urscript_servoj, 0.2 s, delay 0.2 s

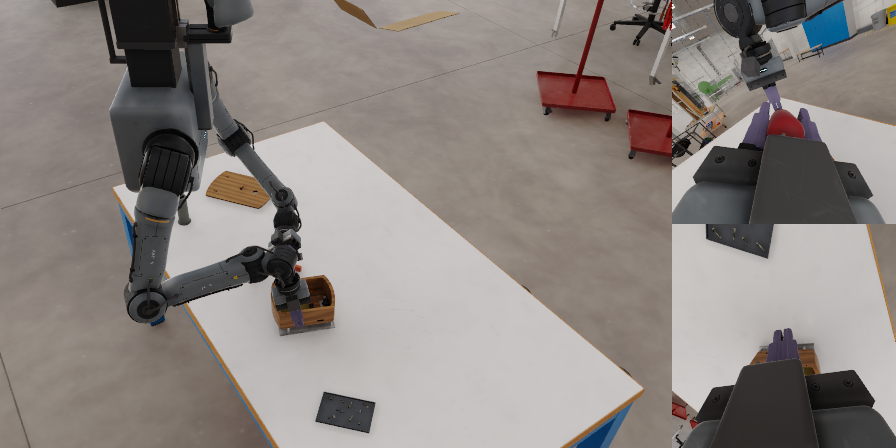R joints -20 18 -14 124 33 -92 68, 339 -280 928, 19 -11 -98, -97 -18 -17, 2. L joints 14 26 -60 89 -32 30 -26, 295 -109 975, -5 -100 3, -79 2 -62, 40. Torso joints 568. Base. Camera 341 -1472 2277, 6 76 -64, 100 -6 3
servoj([-0.3406, 0.3058, -0.2515, 2.1586, 0.5819, -1.6136, 1.1793]) # right
rq_move(250) # right
servoj([0.2450, 0.4593, -1.0558, 1.5525, -0.5672, 0.5167, -0.4516]) # left
rq_move(147) # left
set_torso([0.568])
set_base([0.000, 0.000, 0.0000])

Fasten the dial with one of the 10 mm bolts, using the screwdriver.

servoj([-0.3400, 0.3072, -0.2518, 2.1612, 0.5821, -1.6165, 1.1803]) # right
rq_move(209) # right
servoj([0.2462, 0.4613, -1.0555, 1.5553, -0.5694, 0.5178, -0.4497]) # left
rq_move(254) # left
